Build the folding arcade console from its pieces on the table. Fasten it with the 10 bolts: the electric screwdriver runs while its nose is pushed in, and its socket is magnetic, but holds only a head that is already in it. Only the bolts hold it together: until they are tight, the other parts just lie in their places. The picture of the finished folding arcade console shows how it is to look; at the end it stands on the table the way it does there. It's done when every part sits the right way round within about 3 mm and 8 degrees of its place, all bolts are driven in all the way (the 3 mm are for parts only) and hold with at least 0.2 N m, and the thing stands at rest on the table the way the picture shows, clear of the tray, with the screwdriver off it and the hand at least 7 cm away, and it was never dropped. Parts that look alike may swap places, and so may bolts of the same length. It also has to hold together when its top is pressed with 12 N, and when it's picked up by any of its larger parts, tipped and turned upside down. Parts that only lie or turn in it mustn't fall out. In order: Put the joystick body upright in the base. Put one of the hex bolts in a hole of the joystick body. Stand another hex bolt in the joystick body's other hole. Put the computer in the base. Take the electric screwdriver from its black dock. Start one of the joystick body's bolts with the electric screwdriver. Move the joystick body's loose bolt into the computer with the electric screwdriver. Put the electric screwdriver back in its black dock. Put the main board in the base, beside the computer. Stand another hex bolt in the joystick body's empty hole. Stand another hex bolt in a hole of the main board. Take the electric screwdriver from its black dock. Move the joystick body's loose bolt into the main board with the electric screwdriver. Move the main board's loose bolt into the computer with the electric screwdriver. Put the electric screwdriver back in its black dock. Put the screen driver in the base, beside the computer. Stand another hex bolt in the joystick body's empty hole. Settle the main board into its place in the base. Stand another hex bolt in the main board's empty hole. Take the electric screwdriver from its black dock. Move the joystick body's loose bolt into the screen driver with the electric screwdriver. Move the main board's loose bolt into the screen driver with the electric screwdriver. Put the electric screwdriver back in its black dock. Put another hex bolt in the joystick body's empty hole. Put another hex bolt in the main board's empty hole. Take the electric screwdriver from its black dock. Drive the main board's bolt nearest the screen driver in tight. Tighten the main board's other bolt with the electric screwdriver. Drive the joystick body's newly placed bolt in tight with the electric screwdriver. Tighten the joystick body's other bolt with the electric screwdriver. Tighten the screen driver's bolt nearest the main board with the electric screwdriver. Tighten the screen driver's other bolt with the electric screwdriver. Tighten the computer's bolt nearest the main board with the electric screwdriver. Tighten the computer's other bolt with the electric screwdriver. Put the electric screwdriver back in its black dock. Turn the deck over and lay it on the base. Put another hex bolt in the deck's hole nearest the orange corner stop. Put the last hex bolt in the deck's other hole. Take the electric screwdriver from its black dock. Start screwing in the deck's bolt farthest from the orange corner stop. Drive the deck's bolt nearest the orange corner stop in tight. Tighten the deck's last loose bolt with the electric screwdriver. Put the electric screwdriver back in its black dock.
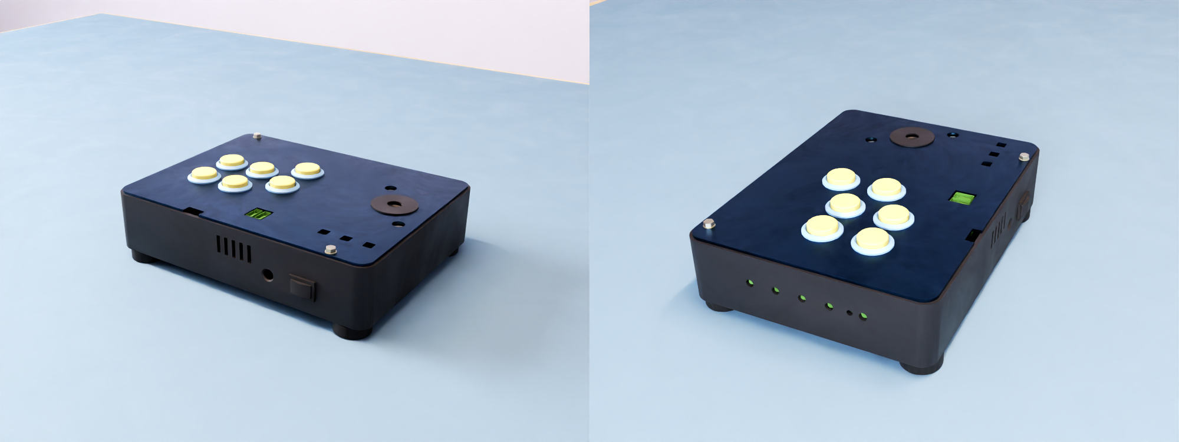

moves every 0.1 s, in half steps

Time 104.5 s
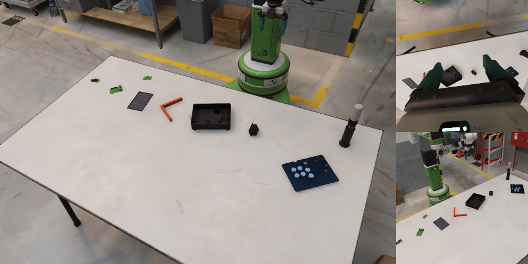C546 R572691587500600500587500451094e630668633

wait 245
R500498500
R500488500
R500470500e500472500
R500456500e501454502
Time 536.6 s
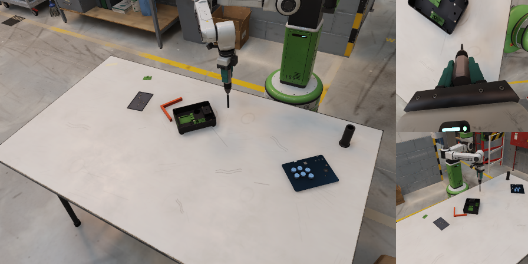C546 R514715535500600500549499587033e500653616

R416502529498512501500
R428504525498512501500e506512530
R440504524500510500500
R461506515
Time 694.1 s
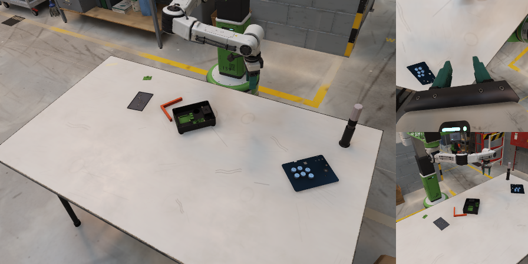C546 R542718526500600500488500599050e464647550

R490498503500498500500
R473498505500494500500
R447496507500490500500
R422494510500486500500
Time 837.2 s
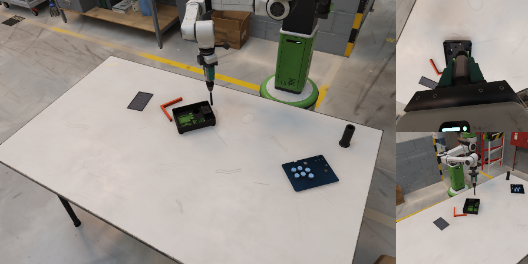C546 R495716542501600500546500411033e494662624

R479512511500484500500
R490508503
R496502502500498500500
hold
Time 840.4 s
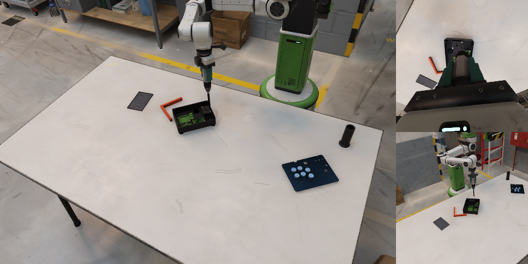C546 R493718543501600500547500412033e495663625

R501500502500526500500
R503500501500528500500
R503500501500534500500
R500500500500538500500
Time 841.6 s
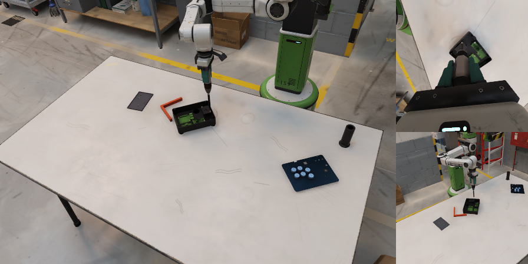C546 R493720543500600500466500406033e495666625

R500500500498542501500
R503500501500542500500
R503502501500540500500e502512499
R502502499500540500500
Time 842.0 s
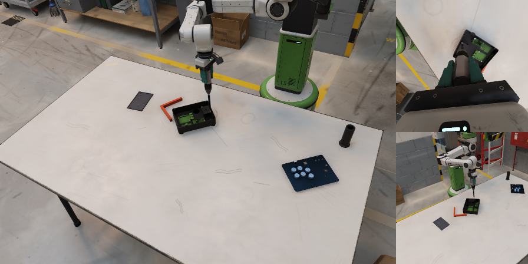C546 R494721543500600500439500421033e496667626

R502500499500540500500
R501500502500540500500
R500500500500540500500
R502498499498540501500
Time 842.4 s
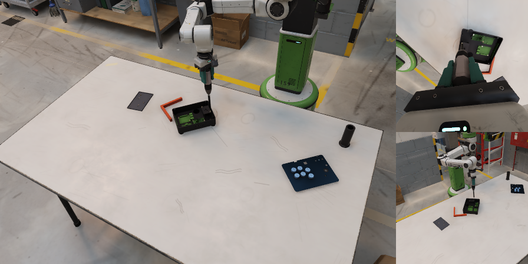C546 R494722543500600500418500443033e496668626

R502498499498540501500
R502500499500540500500
R502502499500540500500
R502502499500540500500
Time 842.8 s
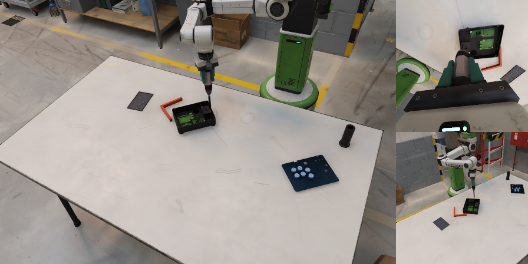C546 R494722543500600500405500470033e496669625

R501500502500540500500
R500500500500540500500
R500500500500540500500e502514499
R500500500500540500500
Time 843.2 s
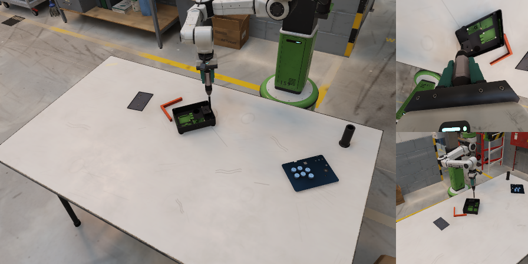C546 R494723543500600500400500500033e496671625

R501500502500542500500
R501500502500540500500
R501500502500540500500
R500502500500540500500
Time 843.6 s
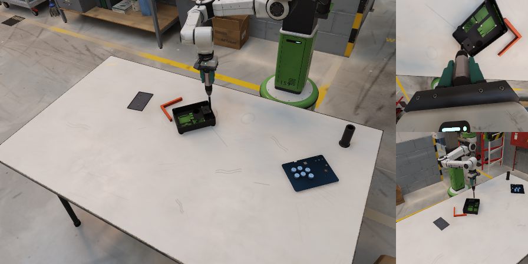C546 R494724543500600500405500530033e497673625

R500504500500538500500
R500504500500534500500
R501506502500522500500
R500510500500512500500
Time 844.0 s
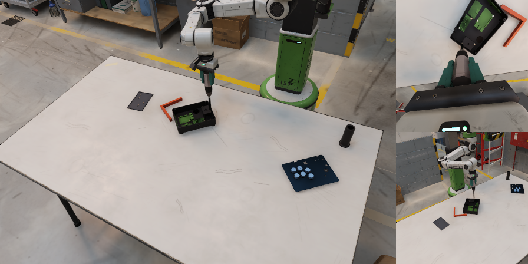C546 R494725543500600500413500549033e497675625

R502508499
R502504499
hold
hold
R500498500
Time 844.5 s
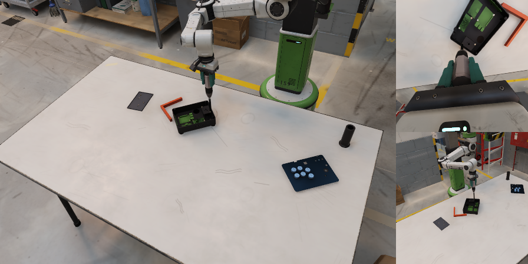C546 R494727543500600500413500550033e497676625

R500500500
hold
R501500502
R501500502
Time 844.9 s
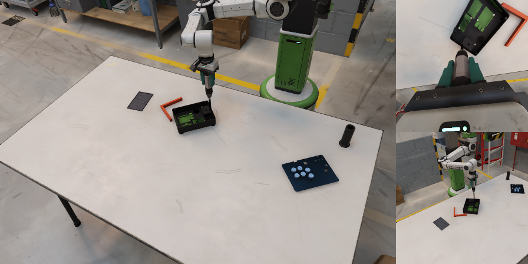C546 R494727543500600500413500550033e497676626

R501500502500498500500
R502500499500484500500
R502500499500466500500
R500500500500458500500
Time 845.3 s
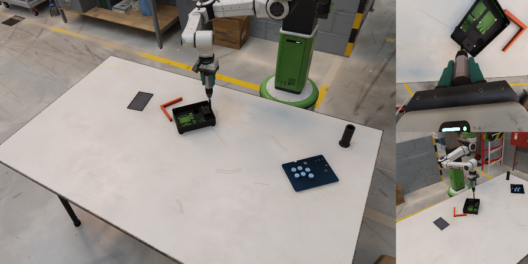C546 R494728543499600500406499535033e497675626

R500498500499456498500
R500498500499456498500e502502504
R500498500498456501500
R501498502498456501500
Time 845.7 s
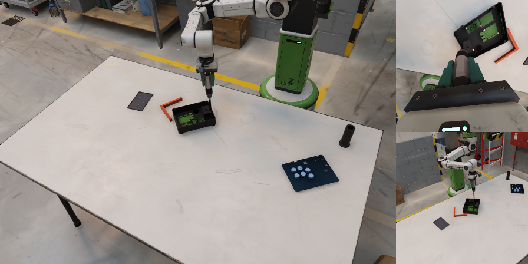C546 R494728543500600500400500503033e497674626

R500498500500456500500
R500498500500456500500
R500498500500456500500
R500496500500456500500
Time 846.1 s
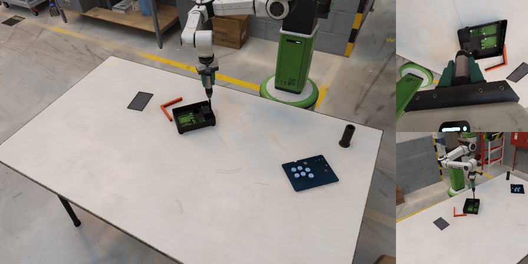C546 R494728543500600499405500470033e497672626

R500496500500456500500
R500498500500456500500
R500498500500456500500
R499498498500456500500e500500500
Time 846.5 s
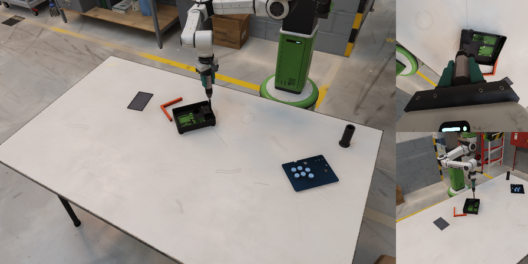C546 R494728543500600500420500441033e496670626

R500496500500456500500
R500496500499456498500
R501496502499456498500
R500498500500456500500
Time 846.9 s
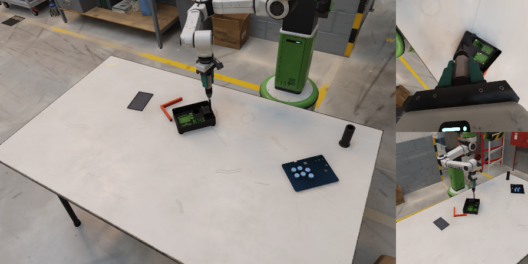C546 R494728543501600499443500418033e496670626

R502498499500456500500
R502498499500456500500
R502498499499456498500
R500498500499456498500e498502501
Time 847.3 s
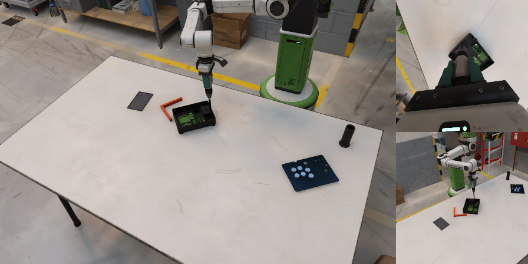C546 R494728543500600500473500404033e496668626

R500498500499456498500
R500498500500456500500
R500498500500456500500
R500498500500456500500
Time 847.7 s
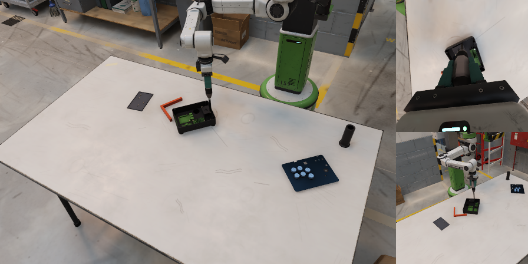C546 R494728543501600500506500400033e496667626

R500498500499458498500
R500498500500474500500
R497498499500490500500
hold
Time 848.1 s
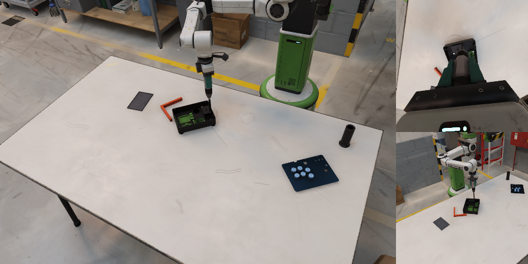C546 R494728543501600500522500403033e495667626

R497498499
R499498498
hold
hold
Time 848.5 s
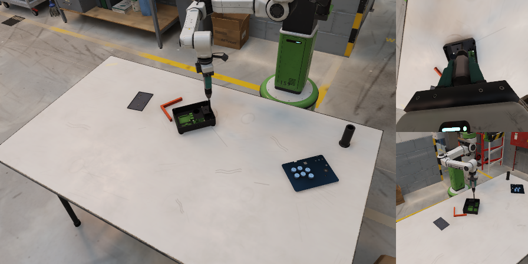C546 R493728543501600500522500402033e495667625

hold
hold
R500496500
hold
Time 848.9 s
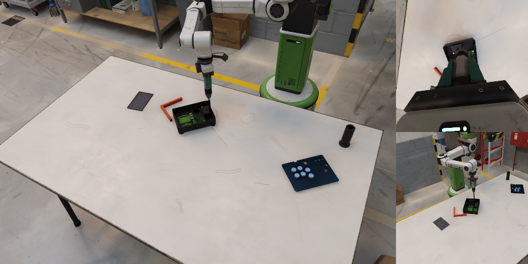C546 R493728543501600500522500402033e495667625

R497496499
R498498501
hold
R503498501
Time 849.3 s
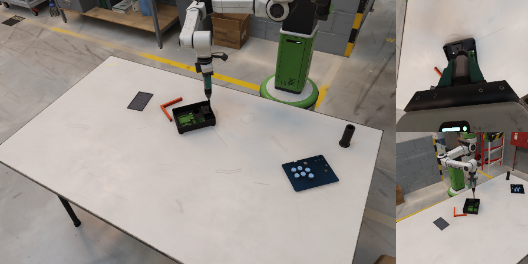C546 R493728543501600500522500402033e495667625

hold
hold
hold
hold
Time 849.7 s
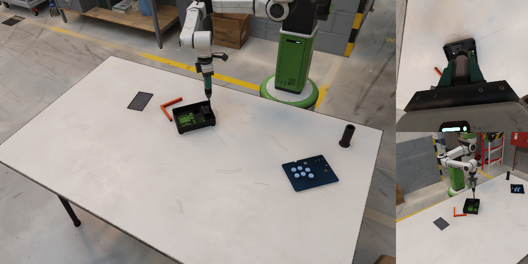C546 R493728543501600500522500402033e495667625

hold
hold
hold
hold
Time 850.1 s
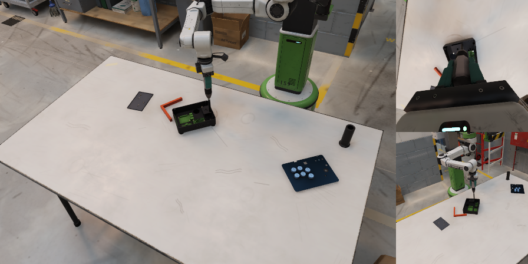C546 R493728543501600500522500402033e495667625

hold
hold
hold
hold
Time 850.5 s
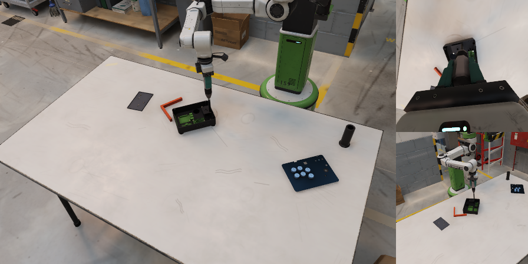C546 R493728543501600500522500402033e495667625

hold
R501496502
R501494502
R500492500
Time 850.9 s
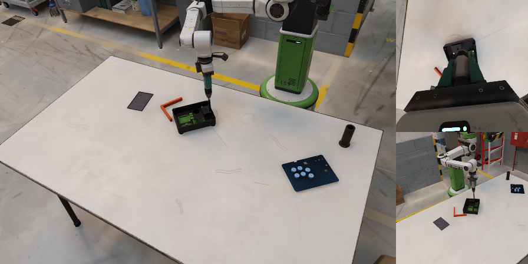C546 R493728543501600500522500402033e495666626

hold
R500496500
hold
hold
